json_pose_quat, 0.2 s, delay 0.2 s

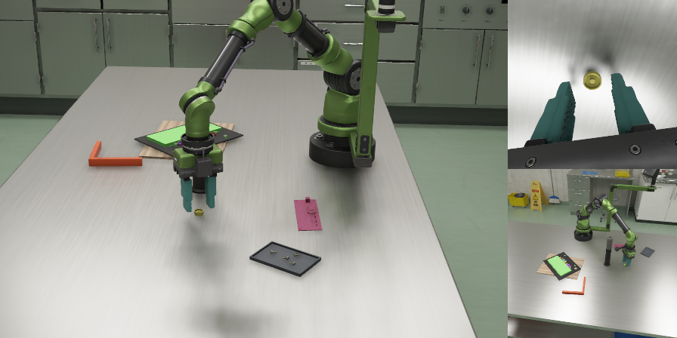R 330 373 30, 0 0 -100, -90 -43 0, 41. Camera 156 1829 712, 4 -92 -38, -100 -4 1
{"arm": {"position": [0.330, 0.373, 0.030], "rotation": [0.001, 0.845, -0.535, 0.000], "gripper": 0.041}}

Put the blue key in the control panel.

{"arm": {"position": [0.329, 0.373, 0.018], "rotation": [-0.003, 0.845, -0.535, -0.003], "gripper": 0.035}}
